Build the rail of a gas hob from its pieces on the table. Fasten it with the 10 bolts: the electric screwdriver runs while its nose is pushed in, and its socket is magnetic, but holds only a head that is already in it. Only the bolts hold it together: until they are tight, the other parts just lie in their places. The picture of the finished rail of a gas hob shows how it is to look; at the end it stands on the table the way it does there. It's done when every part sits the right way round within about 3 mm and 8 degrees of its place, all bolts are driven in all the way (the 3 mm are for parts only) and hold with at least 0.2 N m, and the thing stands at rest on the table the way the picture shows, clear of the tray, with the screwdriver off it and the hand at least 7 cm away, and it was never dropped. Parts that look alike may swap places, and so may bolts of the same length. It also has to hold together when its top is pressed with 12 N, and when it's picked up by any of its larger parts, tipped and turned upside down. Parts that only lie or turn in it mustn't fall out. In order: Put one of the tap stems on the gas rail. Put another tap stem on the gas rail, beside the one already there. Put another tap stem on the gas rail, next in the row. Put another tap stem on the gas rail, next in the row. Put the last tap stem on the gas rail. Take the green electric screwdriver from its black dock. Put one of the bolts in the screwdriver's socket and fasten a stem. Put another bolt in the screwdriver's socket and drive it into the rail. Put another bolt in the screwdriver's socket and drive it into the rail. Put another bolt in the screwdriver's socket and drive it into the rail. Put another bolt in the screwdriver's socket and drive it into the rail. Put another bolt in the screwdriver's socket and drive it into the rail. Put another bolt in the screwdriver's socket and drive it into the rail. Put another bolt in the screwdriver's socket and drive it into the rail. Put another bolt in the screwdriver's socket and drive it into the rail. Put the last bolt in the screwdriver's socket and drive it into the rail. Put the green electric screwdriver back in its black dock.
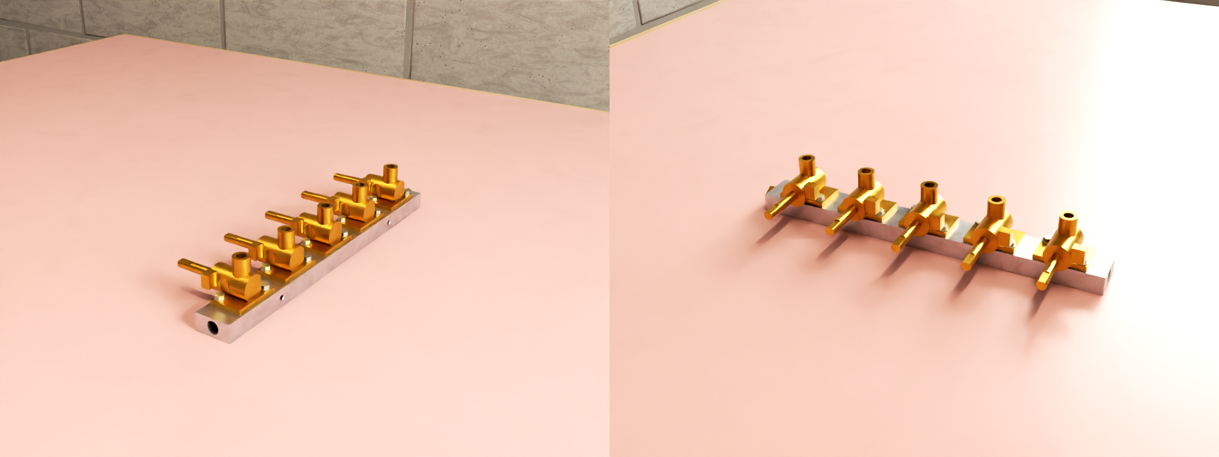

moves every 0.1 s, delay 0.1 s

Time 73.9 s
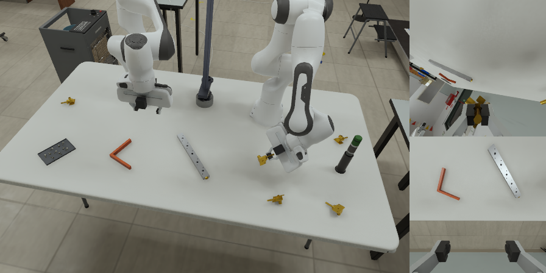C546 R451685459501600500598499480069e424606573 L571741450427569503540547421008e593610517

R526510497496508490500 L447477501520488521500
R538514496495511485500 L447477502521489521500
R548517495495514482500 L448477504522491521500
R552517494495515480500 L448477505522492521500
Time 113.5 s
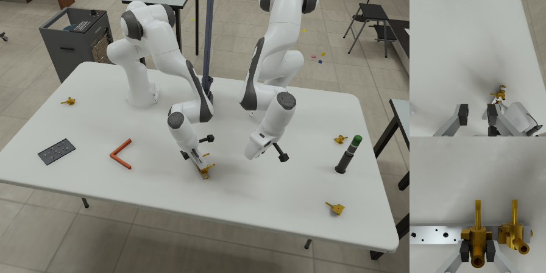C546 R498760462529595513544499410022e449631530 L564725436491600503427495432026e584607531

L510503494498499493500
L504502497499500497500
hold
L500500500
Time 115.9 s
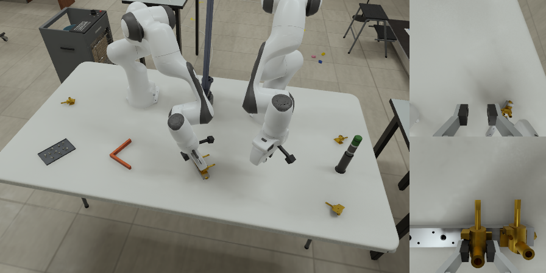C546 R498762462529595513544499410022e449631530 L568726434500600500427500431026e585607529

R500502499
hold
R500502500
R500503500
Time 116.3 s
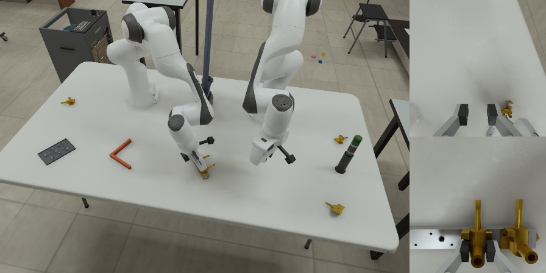C546 R498762462529595513544499410022e449632529 L568726434500600500427500431026e585607529

hold
R500502500
hold
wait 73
R500500500500500501515 L500500500500500500512
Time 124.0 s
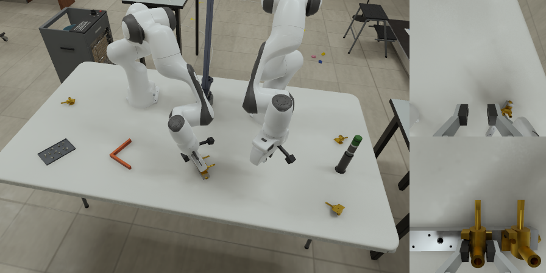C546 R498763462529595513544499410022e449632529 L568726434500600500427500431026e585607529

R500500500500500501513 L505499501500499500500
L511497501500497500500
R500501500 L524494503499494501500e493499512
R500500500 L536491504499491501500
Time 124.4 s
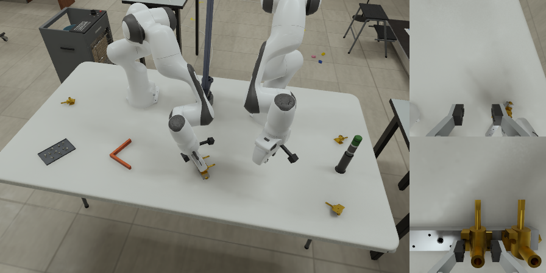C546 R498763462528595513544499410035e450632529 L571725435500600500429500429038e584607530

R501495500 L546489506499488501500
R500489500 L550488508499487502500
R498478500 L553488510499486502500
R495468500500499500500 L553489512499485502500
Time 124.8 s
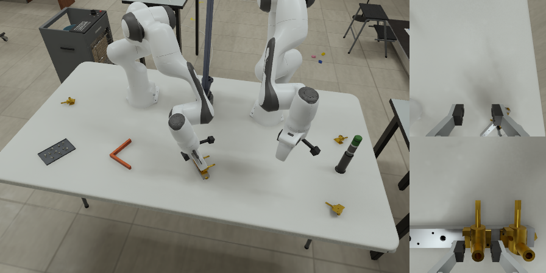C546 R498760462528595513544500410035e449631530 L591721438497600498443497418038e582606538

R485462501499498501500 L553490513499485502500e495500510
R473462502498497502500 L553491514500485501500
R462465502498497503500 L552492516500485501500
R457470503498496503500 L552493519500485502500
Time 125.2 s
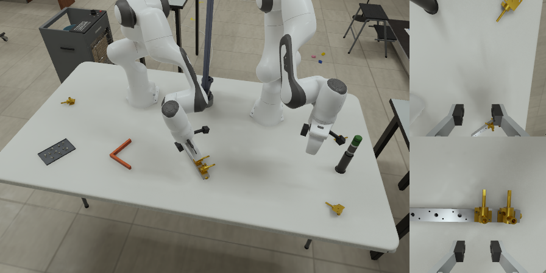C546 R490745463526596512547498412035e443622538 L613717443495600496462494407038e580606542

R453475503498496504500 L551494522499485502500
R453477502498496504500 L550495524500485502500
R451479502498496504500 L547497527500485502500
R450481501497496504500 L546499529500485502500e502500499
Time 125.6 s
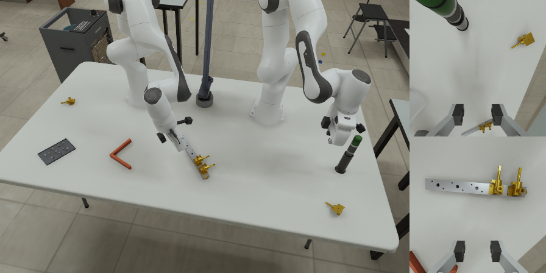C546 R471734464521597509552497415035e433614547 L635714453492599494484492402038e582606544

R450484501497495505500 L545501532500485502500
R449486502498495505500 L544502534500485503500
R448488502498496505500 L541504537501485503500
R447490501497496505500 L538505539501485502500
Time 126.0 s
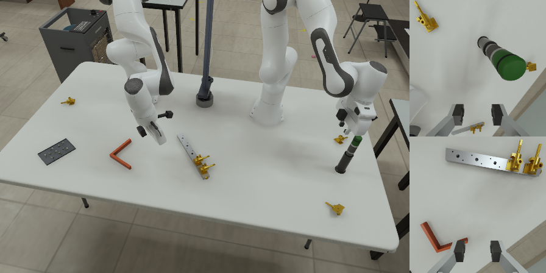C546 R449727465515599506558497419035e423609555 L654715467489599491507492401038e584606544

R448493502498495505500 L536508541501485502500
R448495503498495505500 L534510543500486503500
R447498503498496505500 L531515543501487503500
R448500502497496504500 L528521541501487502500
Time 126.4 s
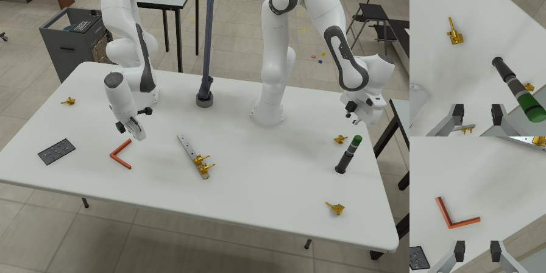C546 R424724466507600503564498424035e415607562 L670719487486598488530493405038e590605544

R453501501498496504500 L523532536501489502500
R458502501498497504500 L519541530501491502500
R469502501499497504500 L513550521501494501500
R480502501 L509553514501496500500
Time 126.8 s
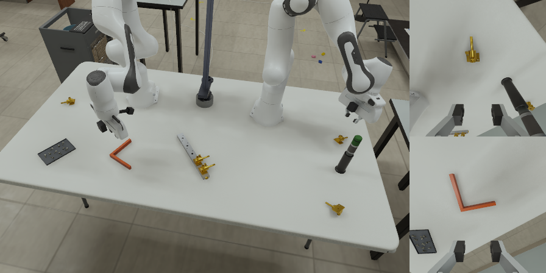C546 R408725467502600501568499427035e413607563 L678733499484598487543495410038e600606541

R491501500 L504553507501497500500
R496500500499500501500 L502548502
L499536499e533514486
R500500500500500500500 L497524498
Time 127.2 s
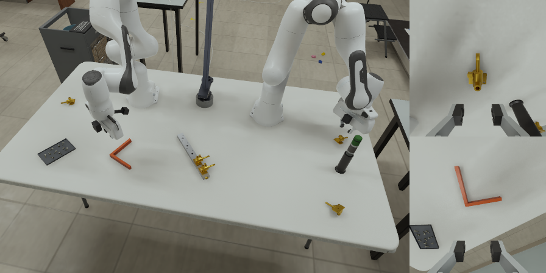C546 R404725467500600500569500428035e412607563 L680753502484598487546496411038e619611532

L498511498
hold
L501500499
hold
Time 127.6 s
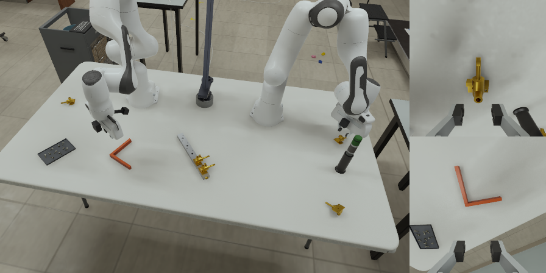C546 R404725467501600500569500428035e412607563 L679758502485598487546496411038e625614530

hold
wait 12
L499502500
L498505499
L497511498
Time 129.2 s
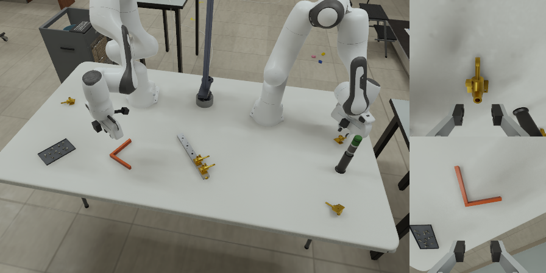C546 R404725467501600500569500428035e412607563 L679758502485598487546496411038e626614529

L496519497
L496522497
L497518497
L499511498
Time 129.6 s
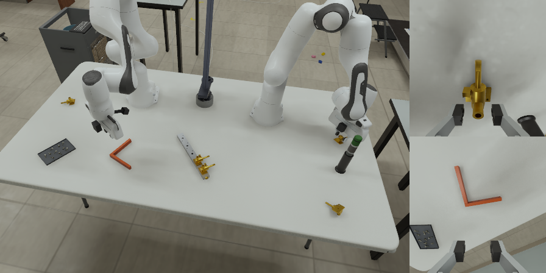C546 R404725467501600500569500428035e412607563 L678765501484598487546496411038e631617527

L499505499
hold
hold
L500500500500500500462
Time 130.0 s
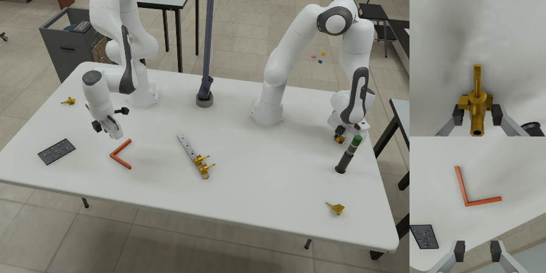C546 R404725467501600500569500428035e412607563 L677768500485598487546495411038e634619526

hold
hold
hold
hold
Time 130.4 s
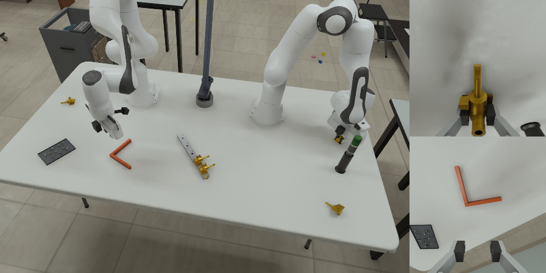C546 R404725467501600500569500428035e412607563 L677768500485598487545496411022e634619526

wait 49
L500497500
L501491501
L501480501
L501467500
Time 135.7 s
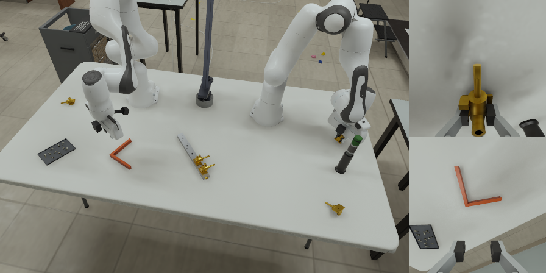C546 R404725467501600500569500428035e412607563 L677766500484598487546496411022e632618526

L501456499
L499449498
L496446495
L494445491
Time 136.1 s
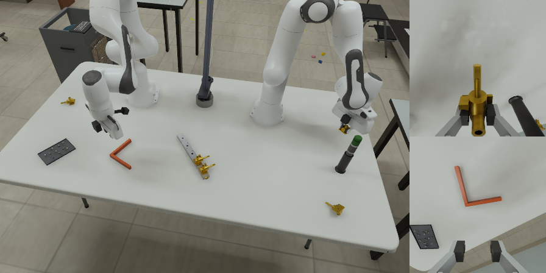C546 R404725467501600500569500428035e412607563 L677744499485598487546495411022e611608535

L490446487500500500500
L485448481
L480453475501501500500
L476460470501501500500
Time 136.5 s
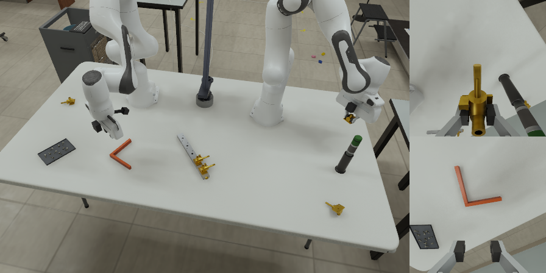C546 R404725467501600500569500428035e412607563 L672725493486598488546495411022e595605542

L472468465e470502507
L469478461500500499500
L467487458
L465495457500501500500
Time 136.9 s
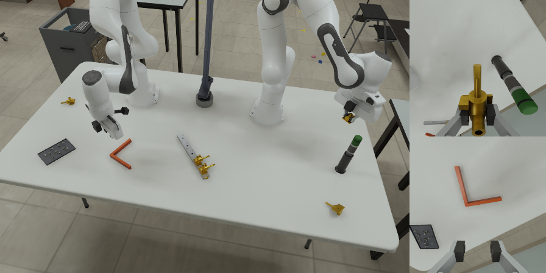C546 R404725467501600500569500428035e412607563 L660713479488599489546496411022e582606546

L465500457500501500500
L465505458500501499500
L464507458
L461508460500500499500e503500487
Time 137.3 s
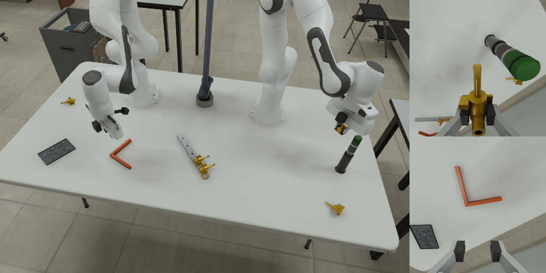C546 R404725467501600500569500428035e412607563 L645714461489599490545496411022e581606545

L458508463
L457507465500501499500
L456507468
L454508471500501499500
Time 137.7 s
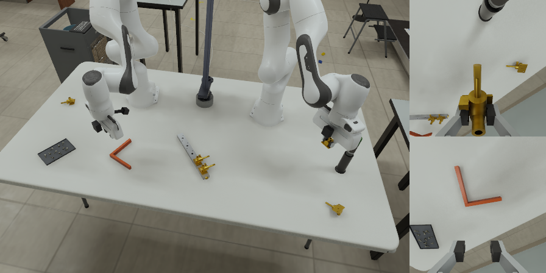C546 R404725467501600500569500428035e412607563 L628717445490599491545496411022e583606540

L452509475500500499500
L450509478500500499500
L448510482500501499500
L446510487
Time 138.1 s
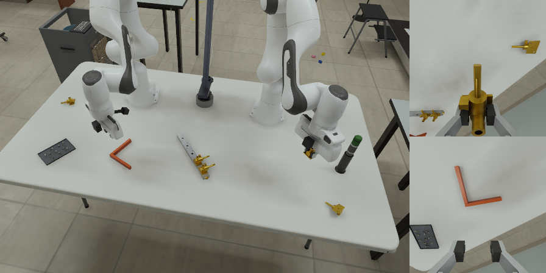C546 R404725467501600500569500428035e412607563 L607721435492599492545496411022e584606535

L445510492501501499500
L445509496
L445509500
L446509504500500499500e493501496
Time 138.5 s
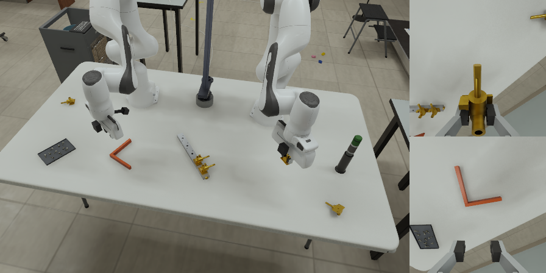C546 R404725467501600500569500428035e412607563 L581726433494600493545496411022e584607531

L446509508
L447508511501501499500
L447509514
L447508517
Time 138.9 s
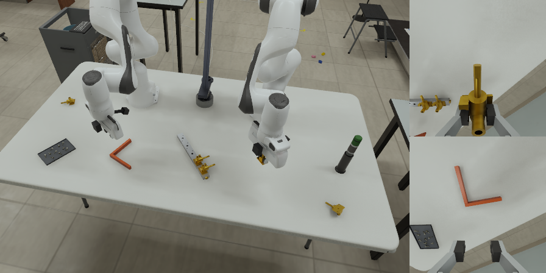C546 R404725467501600500569500428035e412607563 L561729436496600494544496411022e582607530

L449508520501501500500
L450508522501501499500
L451508523
L451507524
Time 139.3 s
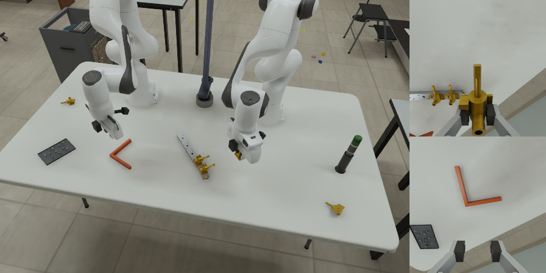C546 R404725467501600500569500428035e412607563 L539732445497600494544496410022e581608528

L452507526501500500500
L453507528e508505477
L454507529501501499500
L455507529
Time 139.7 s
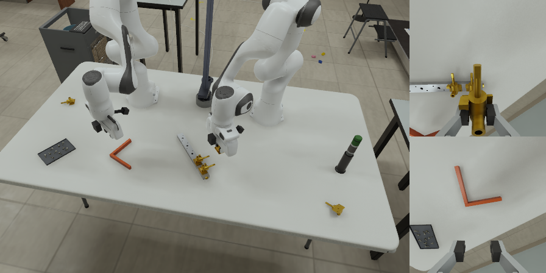C546 R404725467501600500569500428035e412607563 L519735457499600495545496411022e583609522

L455508530502501500500
L455511530
L459518527501501499500
L466531523
